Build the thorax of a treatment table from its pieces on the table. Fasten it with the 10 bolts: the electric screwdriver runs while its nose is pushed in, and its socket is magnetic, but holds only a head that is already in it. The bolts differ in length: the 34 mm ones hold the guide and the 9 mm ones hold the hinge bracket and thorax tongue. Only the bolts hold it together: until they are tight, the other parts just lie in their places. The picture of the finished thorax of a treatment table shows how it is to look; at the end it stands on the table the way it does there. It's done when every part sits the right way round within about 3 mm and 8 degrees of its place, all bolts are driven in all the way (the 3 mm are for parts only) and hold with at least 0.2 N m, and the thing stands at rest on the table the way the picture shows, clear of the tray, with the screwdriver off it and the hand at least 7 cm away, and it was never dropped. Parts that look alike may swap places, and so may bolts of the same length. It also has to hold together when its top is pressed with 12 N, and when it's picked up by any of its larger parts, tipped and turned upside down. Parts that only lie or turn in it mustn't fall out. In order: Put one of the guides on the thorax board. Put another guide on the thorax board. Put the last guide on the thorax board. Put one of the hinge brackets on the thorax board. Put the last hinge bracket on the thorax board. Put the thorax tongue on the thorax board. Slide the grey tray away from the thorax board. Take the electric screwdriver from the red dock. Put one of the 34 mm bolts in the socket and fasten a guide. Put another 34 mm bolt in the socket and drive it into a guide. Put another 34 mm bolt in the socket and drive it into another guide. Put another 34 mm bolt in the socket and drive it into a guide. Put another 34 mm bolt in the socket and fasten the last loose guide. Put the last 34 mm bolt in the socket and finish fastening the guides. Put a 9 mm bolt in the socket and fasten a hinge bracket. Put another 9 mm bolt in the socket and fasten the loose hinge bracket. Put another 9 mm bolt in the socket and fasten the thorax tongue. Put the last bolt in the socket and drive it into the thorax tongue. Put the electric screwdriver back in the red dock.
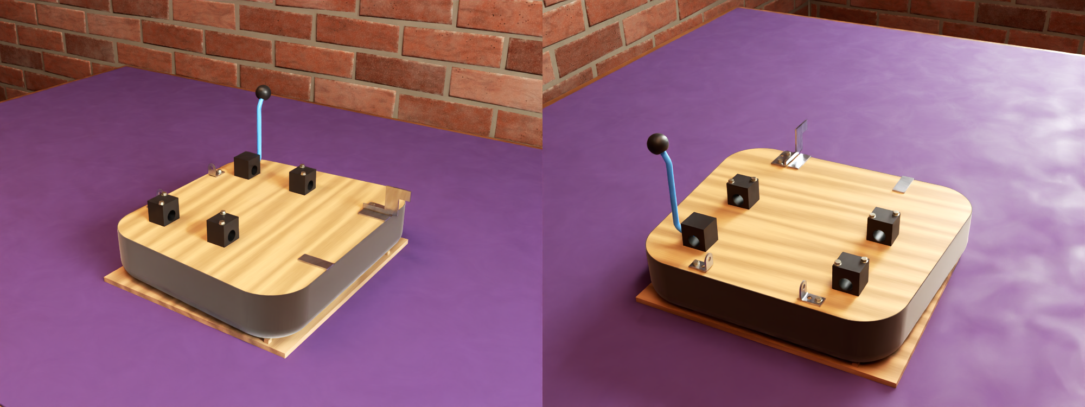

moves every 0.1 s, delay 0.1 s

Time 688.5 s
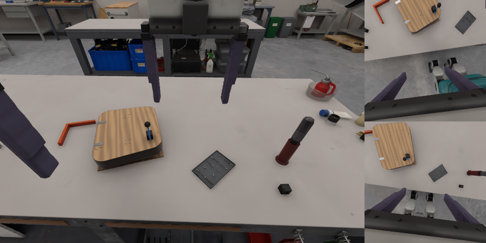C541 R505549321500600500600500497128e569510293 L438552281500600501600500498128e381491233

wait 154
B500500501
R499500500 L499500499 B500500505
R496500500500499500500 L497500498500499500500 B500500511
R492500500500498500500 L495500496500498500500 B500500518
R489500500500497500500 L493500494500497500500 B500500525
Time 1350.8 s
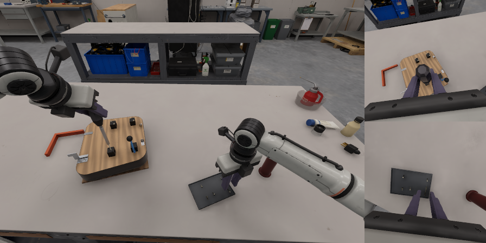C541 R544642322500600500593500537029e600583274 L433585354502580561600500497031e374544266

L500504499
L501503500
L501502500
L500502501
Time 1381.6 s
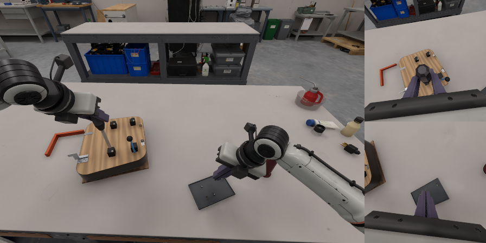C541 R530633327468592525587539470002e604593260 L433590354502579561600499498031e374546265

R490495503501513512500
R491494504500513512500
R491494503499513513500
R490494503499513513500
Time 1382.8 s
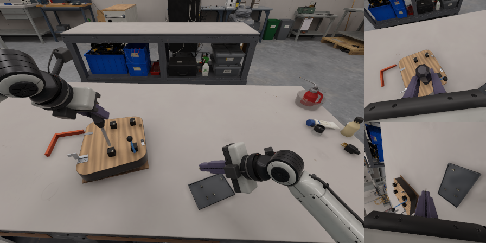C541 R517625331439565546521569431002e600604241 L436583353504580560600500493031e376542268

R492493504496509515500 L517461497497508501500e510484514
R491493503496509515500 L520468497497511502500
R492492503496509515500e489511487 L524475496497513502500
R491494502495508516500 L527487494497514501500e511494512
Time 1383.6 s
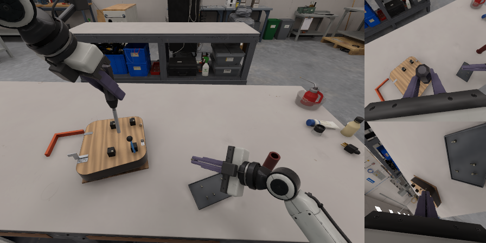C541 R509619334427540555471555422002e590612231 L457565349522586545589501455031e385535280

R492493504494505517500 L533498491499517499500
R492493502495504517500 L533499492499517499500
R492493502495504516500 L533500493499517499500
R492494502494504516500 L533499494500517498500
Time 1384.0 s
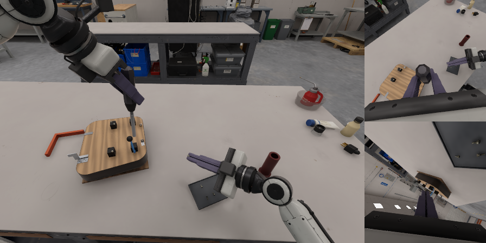C541 R505616335422525558453539421002e584615227 L472565345534587536574499433031e392536286

R492493502493503517500 L533498494501517497500
R491492502493502517500 L534498493501518497500
R492492502494502516500 L534499493502517497500
R494494502495502515500 L533500493503517496500
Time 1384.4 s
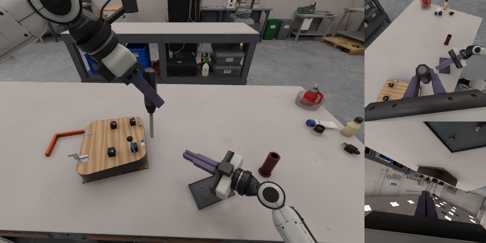C541 R502613336420511559443517420002e578616225 L488565342545585526553497415031e398538291

R495494502495501513500 L531502493503516495500
R496496501496500509500 L530504494502515495500
R498498500498500505500 L527506494502513496500
L519509495502509497500
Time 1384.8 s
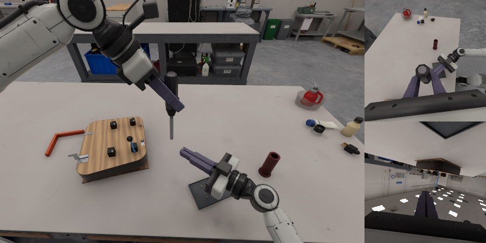C541 R500611337420501560440501420002e574617224 L502567339556581516531498405031e405542294

L509511497502505498500e501506500
Re501500500 L503509498
L500506499500501500500
hold
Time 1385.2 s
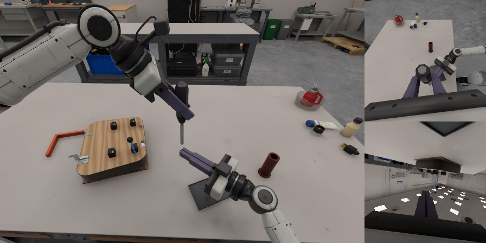C541 R500611337420501560440500420002e574617224 L506572338559579514524499403031e405545294

hold
hold
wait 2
R500500500500500500509
hold
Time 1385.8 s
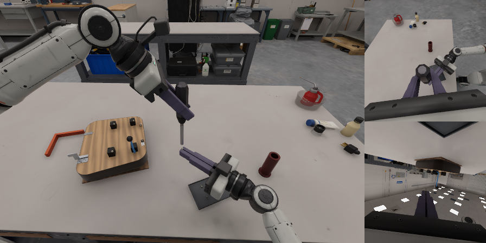C541 R500611337420501560440500420002e574617224 L506572338559579514524499403031e405545294

hold
hold
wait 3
R500500499500500500509
hold
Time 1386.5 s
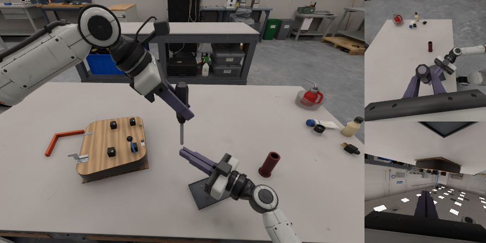C541 R500611337420501560440500420002e574617224 L506572338559579514524499403031e405545294

hold
R500500500
hold
L500499500
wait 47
L500500500
L500505500
L501510499
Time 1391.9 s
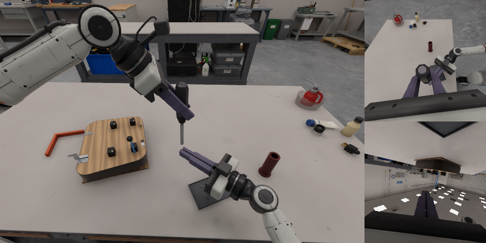C541 R500611337420501560440500420002e574617224 L506572338559579514524499403031e405546294

L501511499
L500509499e498501499
L500506500
R500499500 L500503500
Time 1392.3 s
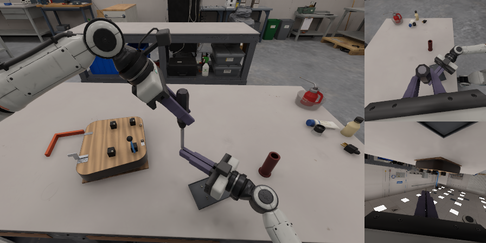C541 R500610337420501560440500420002e574617224 L506576338559579514524499403031e404547294

hold
L499502498
hold
L500501498
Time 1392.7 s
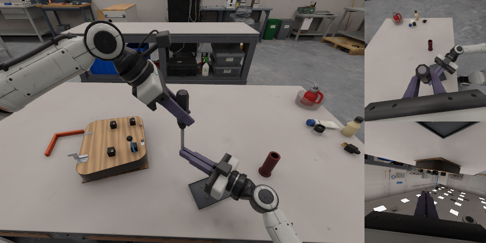C541 R500611337420501560440500420003e574617224 L506577338559579514524500403031e404547294

L501501499
hold
L501501500
L500502501
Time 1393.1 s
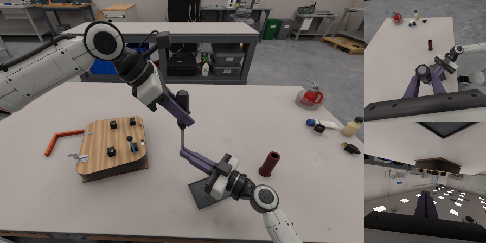C541 R500611337420501560440500420003e574617224 L506577338559580514524500403031e404547294

hold
L499501501500499500500
L499501501500494500500
L499502501500486500500
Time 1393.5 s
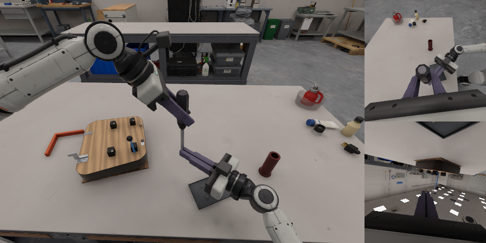C541 R500611337420501560440500420003e574617224 L506577338559579515525499403031e404547294

L499502502500482500500
L499501502500482500500
L499502502499482500500
L499502502499482500500
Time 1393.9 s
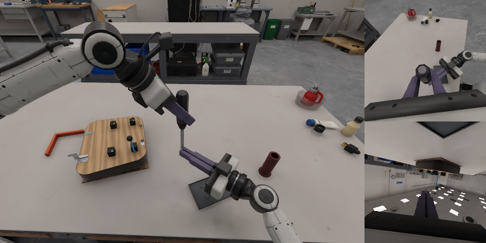C541 R500611337420501560440500420003e574617224 L505577339553579530550500413031e403545293

L499502502499482500500
L499501502500482500500
L498501501500482500500
L498501501499482499500
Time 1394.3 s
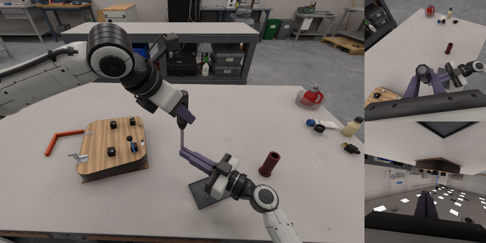C541 R500611337420501560440500420003e574617224 L504577341543579544571500430031e406543295

L498502501499482499500e511493505
L498502501500482500500
L498500501500482500500
L497500501500482500500
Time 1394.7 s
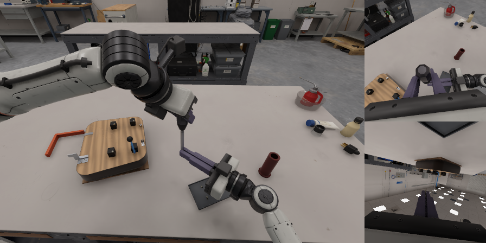C541 R500611337420501560440500420002e574617224 L503578341529579554588500452031e412541298

L497500501500482500500
L498500500500482500500
L498500500499482500500
L498500501499482499500
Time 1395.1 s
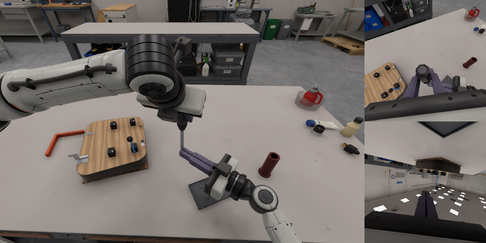C541 R500611337420501560440500420002e574617224 L502578342513579560598500479031e421539301

L498500500500482499500
L498500499500483500500e519489503
L499499499500492500500e507486500
Re499499500 L500499499500503499500e494490498
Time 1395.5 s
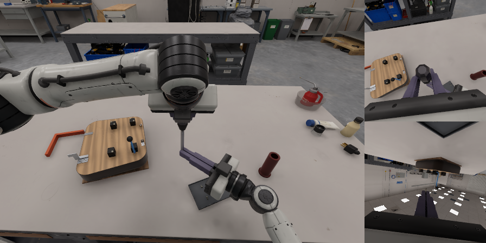C541 R500610337420501560440500420002e574617224 L501577342497579561600500504031e428534302

L500499500500505499500
hold
hold
hold
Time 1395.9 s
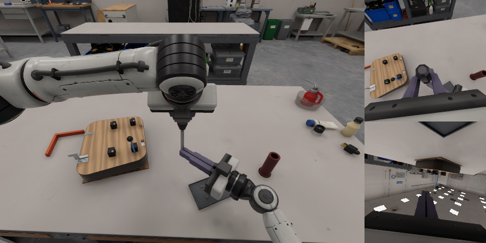C541 R500611337420501560440500420002e574617224 L501577342501579561600499500031e426534302

hold
hold
hold
hold
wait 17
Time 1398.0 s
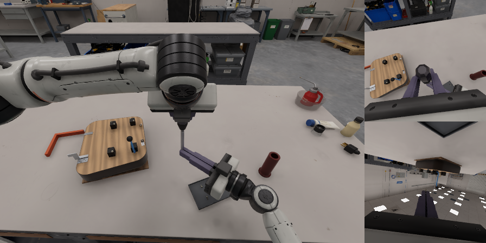C541 R500611337420501560440500420002e574617224 L501577342501579561600499500031e426534302

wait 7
R500500500500500500514
hold
hold
hold
hold
hold
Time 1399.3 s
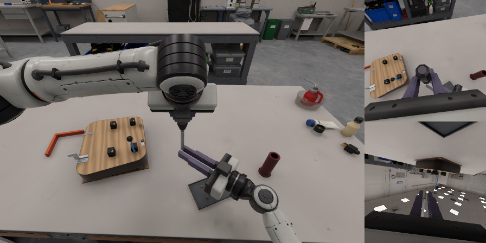C541 R500611337420501560440500420016e574617224 L501577342501579561600499500031e426534302

R501500499
R502500498
R506501496501500499500 L499497499
R511502492502500497500 L498494500
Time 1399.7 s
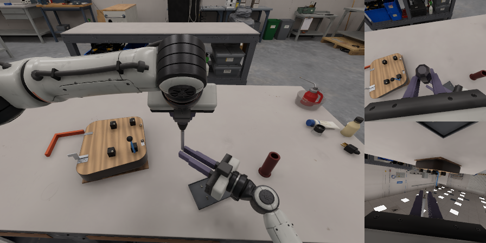C541 R501611336420501560440501420016e574617223 L501577342501579561600499500031e426534301

R514503490503499491500 L496487501
R514507490507498482500 L491475502
R513511491511497474500 L486465504
R510512492513494467500 L482461505
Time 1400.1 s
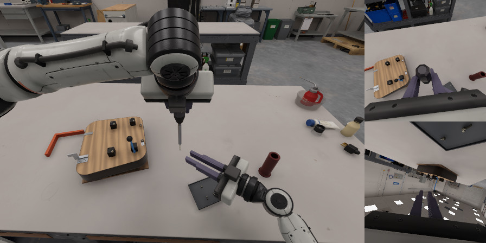C541 R507614332421515559445525420016e584615221 L497567343501579561600499500031e423529300

R509513494514491463500 L479464507e484482492
R510515495515488461500 L472473509
R510515495514485461508 L465482510500501500500
R510514495513482462500 L458490509
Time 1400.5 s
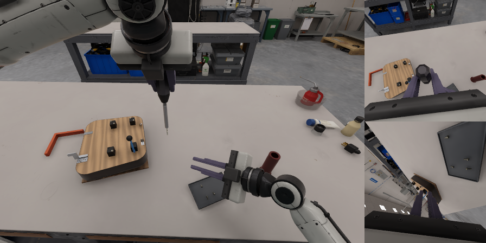C541 R511620329430548553487564424016e595609232 L484554346502579561600499499031e413524296

R511514494511479463514 L454496508
R512513493509476464500 L454498508
R512512493508473465500 L454499509e465505480
R512511493506471467500 L453500510
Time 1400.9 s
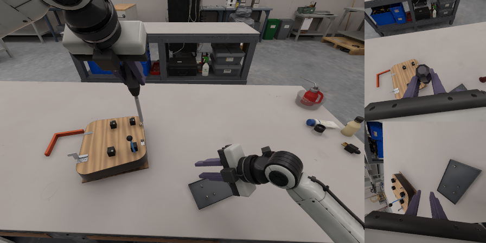C541 R517626326448575540550565443030e602600249 L464554350502579561600499499031e396528288

R512511493503469469500 L453501510500500501500
R513512493501467470500 L454503509
R513510492499465472500 L456507508
R513509492496464474500 L462513507
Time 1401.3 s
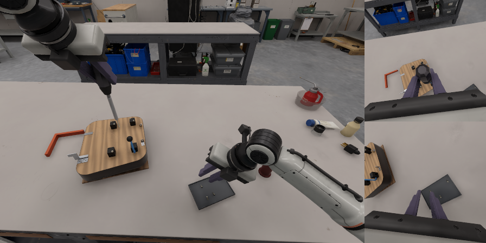C541 R523631323472593522593532483030e600591267 L443556355501579561600499498031e384533278

R513509492494465477500 L469521507500500500500
R512508493492467480500 L474530505
R510506495492473484500 L478535502e484512480
R506504497495482491500 L483535501
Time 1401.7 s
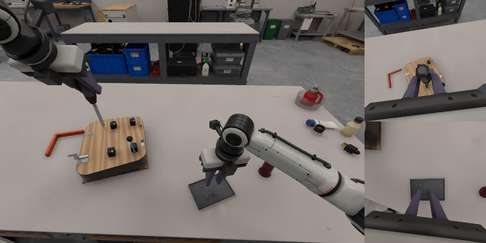C541 R528635320496600503596503529030e592583278 L431570357502579561600499498031e376540269

R503502498497491496500 L488530501
R501501498499497498500 L494520501
L497514502
R500500500 L498519500
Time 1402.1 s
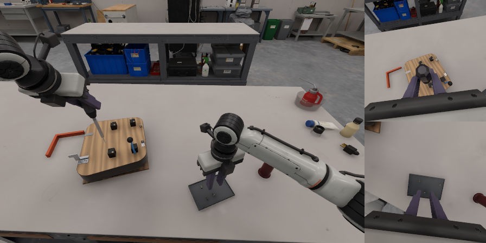C541 R529637320501600501593499537030e591582280 L427581358502579561600499498031e374543266

L498521499
L499511499
hold
hold
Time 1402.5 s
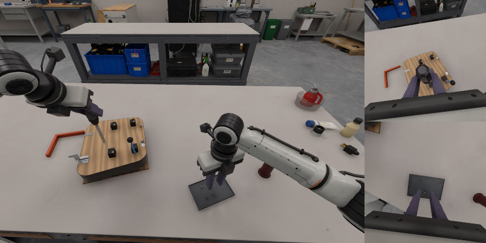C541 R529637320500600501593499537030e591582280 L427587358502579561600499498031e373545264

hold
L500499500
hold
hold
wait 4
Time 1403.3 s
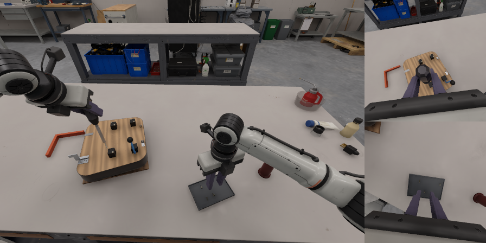C541 R529637320500600501593499537030e591583280 L427587358502579561600499498031e373545265

hold
hold
hold
hold
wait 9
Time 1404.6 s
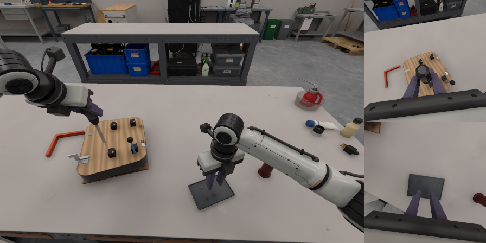C541 R529637320500600501593499537030e591583280 L427587358502579561600499498031e373545265

hold
hold
hold
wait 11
L500500500
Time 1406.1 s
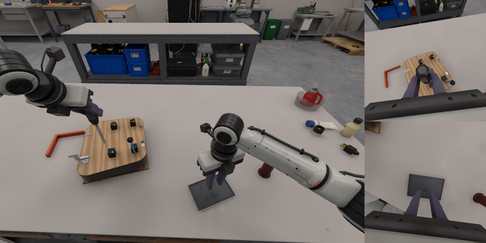C541 R529637320500600501593499537030e591583280 L427587358502579561600499498031e373545265

R500501500 L501503499
R500503500 L502504499
R500506500 L502503499
R500508500 L502502500
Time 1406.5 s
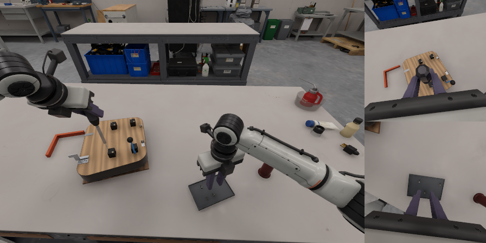C541 R529638320500600501593499537030e591583280 L427588358501579561600499498031e374546265

R500510500 L501502502
R500511500 L500502502
R500510500 L500502500
R500507500 L500501500
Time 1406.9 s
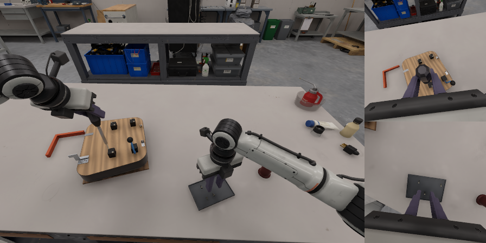C541 R529642320500600501593499537030e590585279 L428590358502579561600499498031e374546265

R500505500 L500502500
R500503500 L500504500
L501505499
hold
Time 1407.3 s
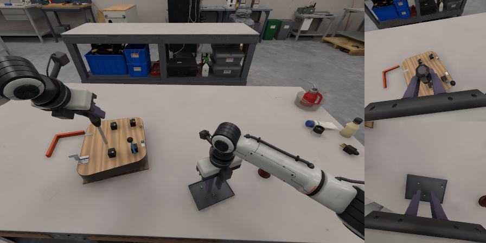C541 R529644320500600501593499537030e590585278 L428590358501579561600500498031e374547265

hold
hold
L500504500
hold
hold
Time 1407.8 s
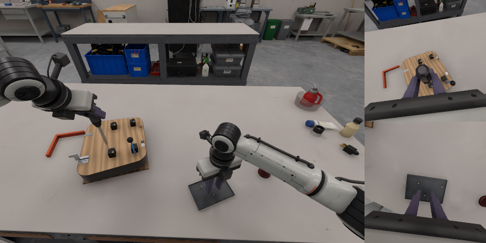C541 R529644320500600501593499537030e590585278 L428590358501579561600500498031e374547265

R500501500
L500496499
L500493499
L500492500
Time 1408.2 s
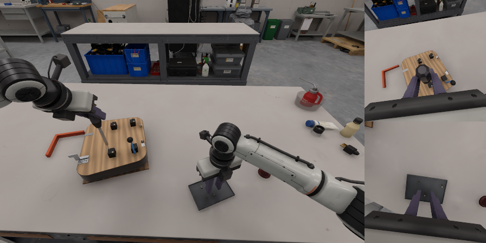C541 R529644320500600501593499537030e590585278 L428590358502579561600499498031e374547265

L500493500
L500493500
L500494500
L500496500
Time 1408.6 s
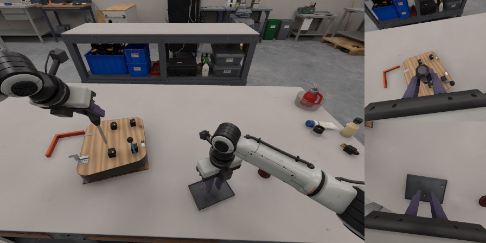C541 R529644320500600501593499537030e590585278 L428588358502579561600499498031e374546265

L500497499
hold
hold
hold
hold
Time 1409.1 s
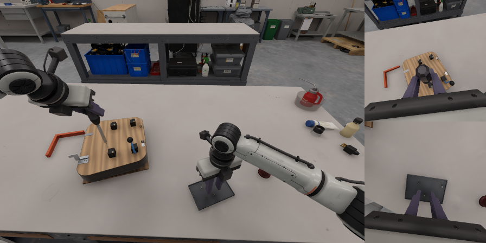C541 R529644320500600501593499537030e590585278 L428587358502579561600499498031e374546265

hold
hold
hold
hold
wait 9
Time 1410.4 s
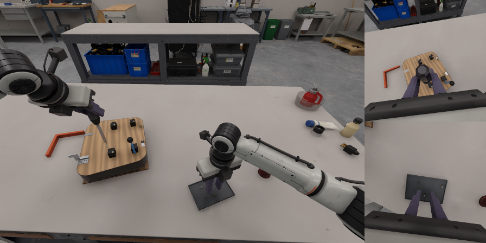C541 R529644320500600501593499537030e590585278 L428587358502579561600499498031e374546265

hold
hold
hold
hold
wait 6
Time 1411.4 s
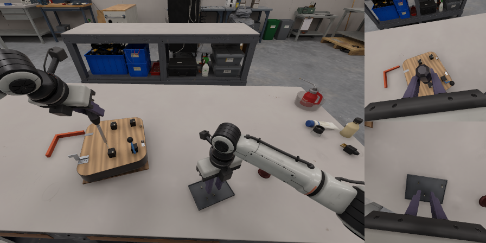C541 R529644320500600501593499537030e590585278 L428587358502579561600499498031e374546265

hold
hold
hold
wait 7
L500501499
